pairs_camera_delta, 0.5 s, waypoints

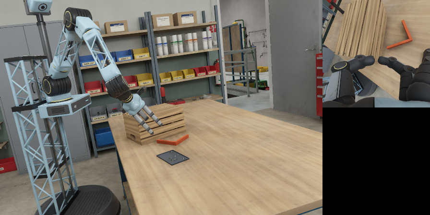R -99 44 1370, 35 50 80, 61 53 -59, 7, tips 0 -16 157, 30 125 157, 0 14 160, -30 124 157. Base. Camera 1250, -13 -97 -20

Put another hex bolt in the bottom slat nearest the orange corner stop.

position x=+33 y=+20 z=-26 rotation rx=-18.1 ry=-18.5 rz=-21.2 grip=+1 thumb thumb_x=+0 thumb_y=+0 thumb_z=+0 index index_x=+0 index_y=+1 index_z=-1 middle middle_x=+0 middle_y=+1 middle_z=+0 ring ring_x=+0 ring_y=-1 ring_z=+1 | base forward=+0 left=+0 turn_left=+0.0
